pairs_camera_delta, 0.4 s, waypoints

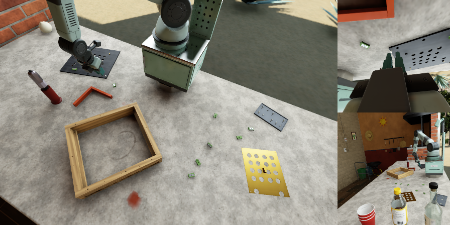R -366 -218 815, 3 20 98, -95 -30 10, 12. Camera 644, 6 -54 -84

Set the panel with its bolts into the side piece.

position x=-55 y=-30 z=-11 rotation rx=-6.7 ry=+5.8 rz=+26.3 grip=+11
